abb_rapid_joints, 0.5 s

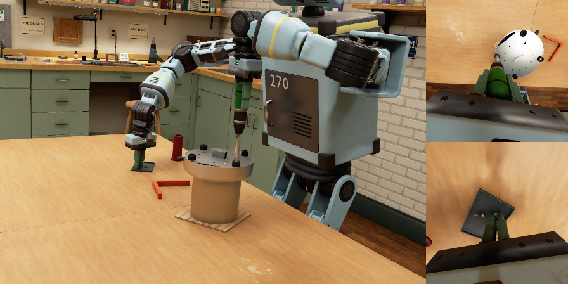R joints 84 61 -115 88 -104 52 -67, 405 -448 16, 1 -8 -100, 98 21 0, 5. L joints 103 38 -78 116 -82 102 -112, 379 148 362, -1 1 -100, -19 -98 -1, 35. Torso joints 505. Base. Camera 1149 1227 572, -52 -82 -24, -85 52 8
T_ROB_R: MoveAbsJ [83.5,61.4,-114.6,88.2,-104.1,52.4,-66.5], vmax, fine, tool0;
T_ROB_R: g_MoveTo 4.6;
T_ROB_L: MoveAbsJ [102.7,38.2,-77.6,116.2,-82.1,101.9,-111.6], vmax, fine, tool0;
T_ROB_L: g_MoveTo 34.7;
Set_torso [505.5];
Set_base [0.0,0.0,0.0];

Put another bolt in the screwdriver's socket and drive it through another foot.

T_ROB_R: MoveAbsJ [82.6,62.0,-113.1,85.9,-97.5,51.0,-73.1], vmax, fine, tool0;
T_ROB_R: g_MoveTo 7.3;
T_ROB_L: MoveAbsJ [102.3,38.3,-77.8,116.3,-82.5,101.6,-111.7], vmax, fine, tool0;
T_ROB_L: g_MoveTo 24.8;
Set_base [0.0,-0.1,0.0];
